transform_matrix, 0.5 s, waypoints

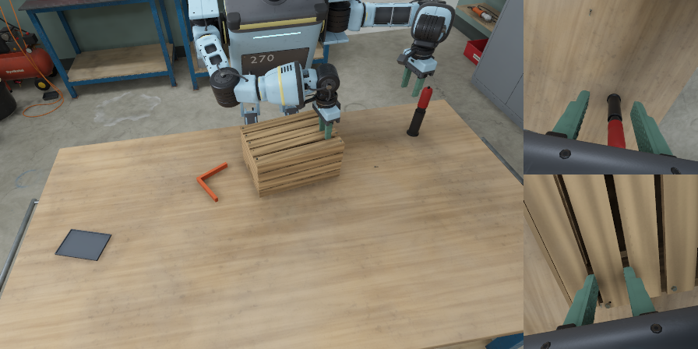R 460 112 173, 0 7 -100, -99 -17 -1, 33. L 399 420 265, 0 0 -100, -99 -16 0, 52. Base. Camera 1331 -203 931, -68 7 -73, 15 99 -4
right matrix: 0.169 -0.986 -0.005 0.460 -0.983 -0.169 0.069 0.112 -0.068 -0.007 -0.998 0.173; gripper: 0.033
left matrix: 0.160 -0.987 -0.001 0.399 -0.987 -0.160 -0.001 0.420 0.001 0.001 -1.000 0.265; gripper: 0.052
base: 0.000 0.000 0.000

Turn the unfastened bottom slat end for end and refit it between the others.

right matrix: 0.169 -0.986 -0.005 0.460 -0.983 -0.169 0.071 0.112 -0.071 -0.007 -0.997 0.173; gripper: 0.024
left matrix: 0.159 -0.987 0.000 0.399 -0.987 -0.159 -0.001 0.420 0.001 0.000 -1.000 0.265
